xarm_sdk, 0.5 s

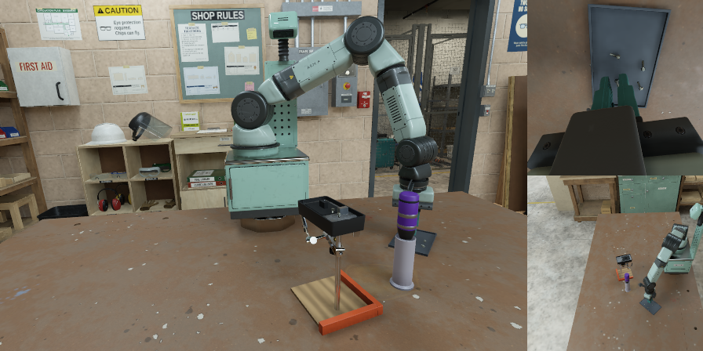R 223 379 41, -7 4 -100, 49 87 0, 12. Camera 917 -73 391, -97 7 -24, 8 100 -4
arm.set_servo_cartesian([223.4, 379.4, 40.7, 180.0, -4.4, 150.7])
arm.set_gripper_position(109)

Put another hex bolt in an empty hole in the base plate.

arm.set_servo_cartesian([220.6, 381.6, 38.6, 179.7, -6.0, 150.8])
